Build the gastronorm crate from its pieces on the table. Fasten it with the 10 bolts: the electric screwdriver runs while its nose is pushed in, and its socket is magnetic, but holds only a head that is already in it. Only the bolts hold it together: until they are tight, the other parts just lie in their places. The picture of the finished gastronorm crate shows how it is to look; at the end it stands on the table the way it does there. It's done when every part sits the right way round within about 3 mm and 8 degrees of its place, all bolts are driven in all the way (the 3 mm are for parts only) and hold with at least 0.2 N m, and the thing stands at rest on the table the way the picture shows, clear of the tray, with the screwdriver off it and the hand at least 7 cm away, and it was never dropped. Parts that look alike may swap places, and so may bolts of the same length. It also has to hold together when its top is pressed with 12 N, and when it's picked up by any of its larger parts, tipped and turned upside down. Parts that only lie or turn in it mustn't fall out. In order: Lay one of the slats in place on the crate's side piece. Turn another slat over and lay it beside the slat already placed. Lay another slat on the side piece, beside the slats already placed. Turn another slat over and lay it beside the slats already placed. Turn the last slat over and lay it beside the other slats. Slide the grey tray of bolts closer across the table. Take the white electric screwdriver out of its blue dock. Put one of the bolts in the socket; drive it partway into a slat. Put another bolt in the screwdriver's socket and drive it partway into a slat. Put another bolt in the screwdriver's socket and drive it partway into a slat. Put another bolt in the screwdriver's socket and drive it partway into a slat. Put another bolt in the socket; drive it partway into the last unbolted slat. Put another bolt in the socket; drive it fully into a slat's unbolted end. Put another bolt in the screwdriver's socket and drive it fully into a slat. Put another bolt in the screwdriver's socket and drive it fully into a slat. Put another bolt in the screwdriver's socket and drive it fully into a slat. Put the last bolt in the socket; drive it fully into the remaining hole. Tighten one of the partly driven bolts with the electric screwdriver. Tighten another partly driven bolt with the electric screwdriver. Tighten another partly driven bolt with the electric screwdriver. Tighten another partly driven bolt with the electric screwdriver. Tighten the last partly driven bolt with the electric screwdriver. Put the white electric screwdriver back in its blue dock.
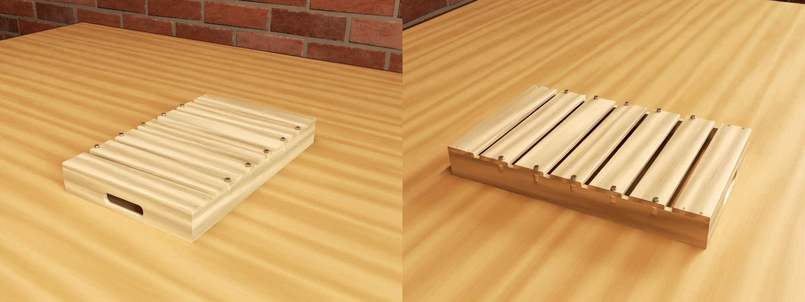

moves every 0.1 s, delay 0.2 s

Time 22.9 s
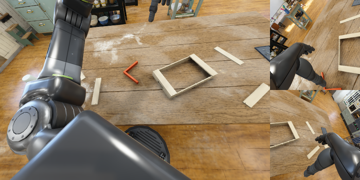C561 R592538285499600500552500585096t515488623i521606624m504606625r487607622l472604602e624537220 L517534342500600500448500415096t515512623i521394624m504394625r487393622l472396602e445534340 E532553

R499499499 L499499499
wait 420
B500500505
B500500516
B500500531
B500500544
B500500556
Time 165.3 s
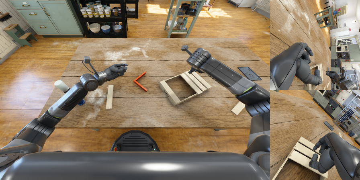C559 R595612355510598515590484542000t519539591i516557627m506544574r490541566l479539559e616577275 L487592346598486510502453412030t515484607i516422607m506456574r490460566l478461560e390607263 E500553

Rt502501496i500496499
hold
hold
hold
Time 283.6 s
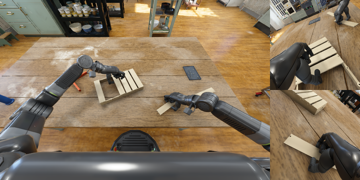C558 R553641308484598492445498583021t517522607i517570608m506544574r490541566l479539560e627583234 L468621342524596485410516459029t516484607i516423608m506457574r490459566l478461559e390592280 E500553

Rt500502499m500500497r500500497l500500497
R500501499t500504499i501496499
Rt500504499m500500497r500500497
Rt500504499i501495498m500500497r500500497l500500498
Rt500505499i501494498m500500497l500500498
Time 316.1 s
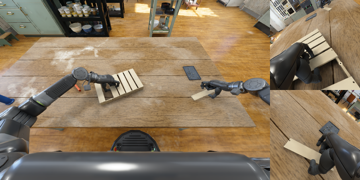C558 R618634328483598495463498593030t516516607i516578608m506544574r490540566l479539560e632565235 L460632334522597491410516460023t516480606i517428608m506456565r490459558l479459553e380589269 E500553

Lt500502500i500497500m500500505
Lr500500502
Ll500500501
Lr500500501
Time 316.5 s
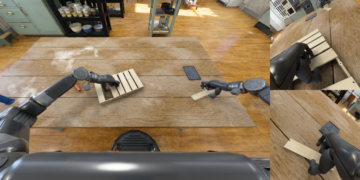C558 R618634328483598495463498593030t516516607i516578608m506544574r490540566l479539560e632565235 L460632334522597491410516460024t516481606i517426608m506456573r490460565l479461559e380589269 E500553

hold
L499497499
L500493499t500501500i500499499
L500485500
L499478500t499502501i499498500
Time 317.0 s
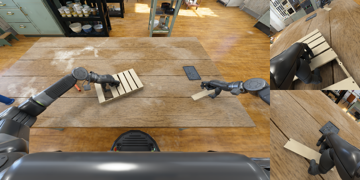C558 R618634328483598495463498593030t516516607i516578608m506544574r490540566l479539560e632565235 L460631333522597491410516460026t516482606i517424608m506457574r490460566l479461559e379589269 E500553

L499476500
L499480500t500501500
L499489500
L499496500
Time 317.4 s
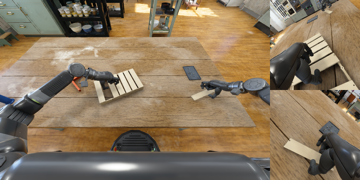C558 R618634328483598495463498593030t516516607i516578608m506544574r490540566l479539560e632565235 L460622334522597491410516460029t516484607i516423608m506457574r490460566l479461559e378586271 E500553

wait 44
R499499500
R499502499
R500506499
R500510499
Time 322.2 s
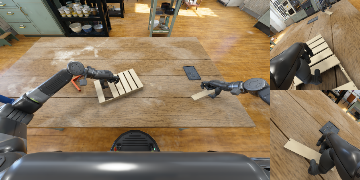C558 R618634328483598495463498593030t516516607i516578608m506544574r490540566l479539560e632566235 L460621334522597491410516460029t516483607i516422608m506457574r490460566l479461559e378586271 E500553

R499512499
R499511499
R500508499
R500505499
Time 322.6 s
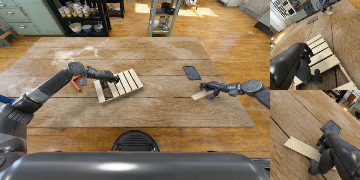C558 R618639328483598495463498593030t516516607i516578608m506544574r490540566l479539560e631570235 L460621334522597491410516460029t516484607i516422608m506457574r490460566l479461559e378586271 E500553

R500503499
hold
hold
Rt500499500
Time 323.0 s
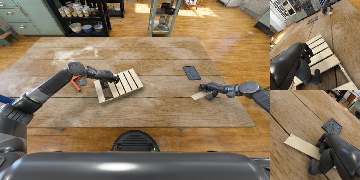C558 R618640328483598495463498593029t516516607i516578608m506544574r490540566l479539560e631571235 L460621334522597491410516460029t516484607i516422608m506457574r490460566l479461559e378586271 E500553

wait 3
R499501499t501500500i500499500
Rt501505500i501495500
hold
Ri501495500
R499500500t500504500i500495500
Rt500503500i500495500
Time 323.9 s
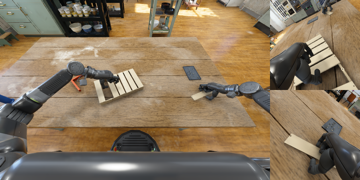C558 R618641327483598495463498593024t517519607i517573608m506544574r490540566l479539560e631570235 L460621334522597491410516460029t516484607i516422608m506457574r490460566l479461559e379586271 E500553

Rt500503500i500495500
Rt499498500i500499500
Rt500502499i501496498m500500499r500500499l500501499
Rm500500497r500500497l501500498
Rt501504499i501495498l501500497
R499501500t500504499m500500497r500500497l500500497
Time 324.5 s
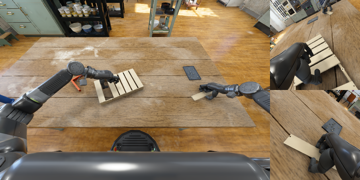C558 R618641328483598495463498593021t517521606i517569608m506544574r490541566l479539559e631571235 L460621334522597491410516460029t516484607i516422608m506457574r490460566l479461559e379586271 E500553

Rt500504499i501494499m500500497r500500497l500500498
Rt500505499i501493498m500500497l500501498
R499500500m500500497r500500497l500501498
Rt500506498i501492497m500500497l500501498
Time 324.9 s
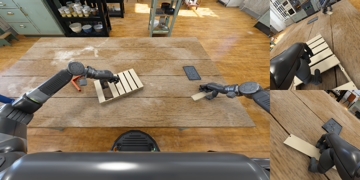C558 R618641328483598495463498593020t517522607i517569608m506544570r490540562l479539556e631571235 L460621334522597491410516460029t516483607i516422608m506457574r490460566l479461559e379586271 E500553

Rt500507498m500500497r500501497l500501498
Ri501491497m500500497l500501498
R499501500m500500497r500501498l500501498
Rm500501498r500501498
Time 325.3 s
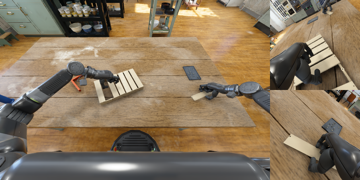C558 R618641327483598495463498593020t517522607i517569608m506544566r490541559l479540553e631571235 L460621334522597491410516460029t516484607i516422608m506457574r490460566l479461559e378586271 E500553

Rt500508497m500501498l500501499
R499500500
Rr500501499
Rl500500499
hold
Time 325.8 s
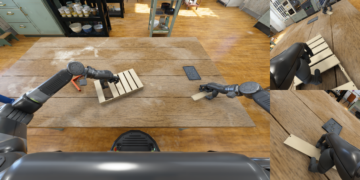C558 R618641328483598495463498593020t517522607i517569608m506545563r490543556l478542551e631571235 L460621334522597491410516460029t516484607i516422608m506457574r490460566l479461559e379586271 E500553

hold
hold
hold
Re487538492
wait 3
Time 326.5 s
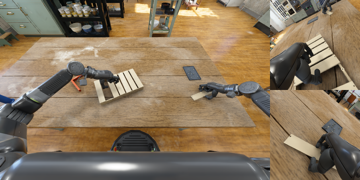C558 R618641328482598496463498593020t517522606i517570608m506545563r490543556l478542551e628580233 L460621334522597491410516460029t516483607i516422608m506457574r490460566l479461559e379586271 E500553

hold
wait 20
R500498499 L501497500499499499500
R499494499 L503495502498497498500
R498486500500500501500 L507491504495494496500
